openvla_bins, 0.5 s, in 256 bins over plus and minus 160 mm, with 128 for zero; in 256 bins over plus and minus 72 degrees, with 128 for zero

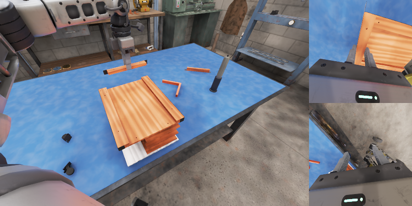R 395 65 251, -1 71 71, 18 70 -70, 70. L -118 -165 536, 0 71 70, 47 62 -63, 24. Base. Head 22 45. Camera 1274, 0 -71 -71

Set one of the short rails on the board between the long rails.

128 128 128 128 128 128 162 112 158 148 126 125 131 0 128 128 128 128 128
